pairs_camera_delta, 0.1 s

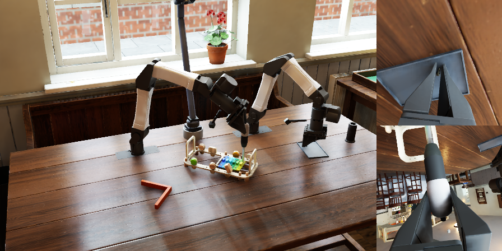R 231 18 1695, 78 62 2, 31 -42 85, 34. L 546 88 1941, 1 90 44, 35 -41 84, 10. Camera 952, -1 -90 -44

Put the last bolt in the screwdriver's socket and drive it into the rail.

R: position x=+0 y=+1 z=+0 rotation rx=+0.0 ry=+0.0 rz=+0.0 grip=-10 | L: grip=-2
